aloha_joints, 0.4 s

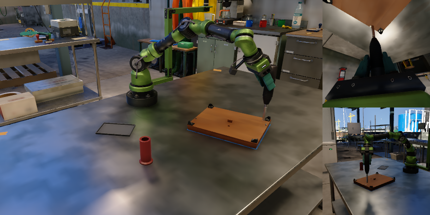R joints -30 52 -47 56 -85 -89 128, 596 190 204, 25 50 -83, -89 45 0, 37. Camera 1079 -730 534, -71 57 -40, 63 78 -2
[-0.520, 0.903, -0.827, 0.984, -1.480, -1.552, 2.243, 0.40]

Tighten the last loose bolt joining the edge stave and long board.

[-0.482, 0.952, -0.808, 0.904, -1.467, -1.555, 2.268, 0.30]
